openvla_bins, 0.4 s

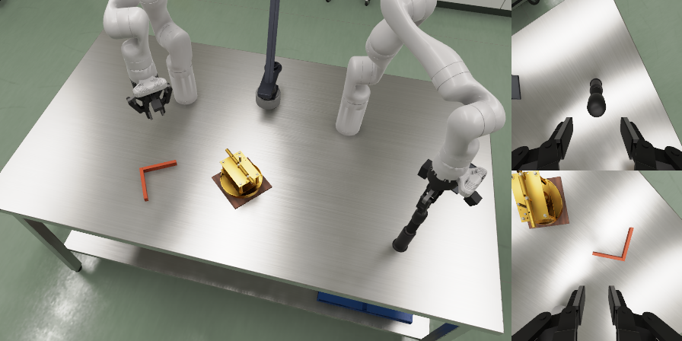R -305 -182 1250, 2 56 83, -89 39 -24, 30. L 456 79 1086, 3 59 81, -70 59 -40, 60. Camera 1235, -1 -56 -83

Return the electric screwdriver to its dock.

done
